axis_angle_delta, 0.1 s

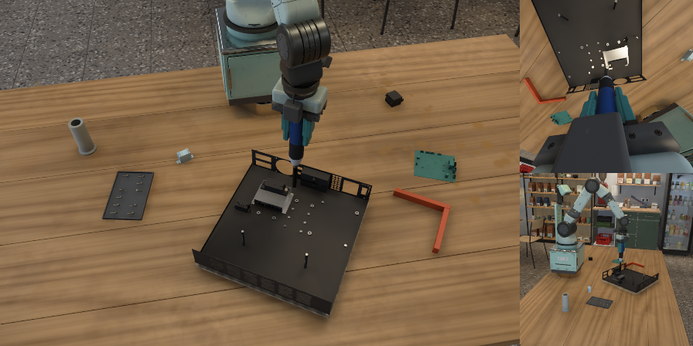R 411 -2 233, -1 0 -100, -53 -84 0, 32. Camera 1050 -164 892, -64 8 -76, 15 99 -2

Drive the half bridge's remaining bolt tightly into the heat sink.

position: 0.6 -0.9 1.8; gripper: 0.0
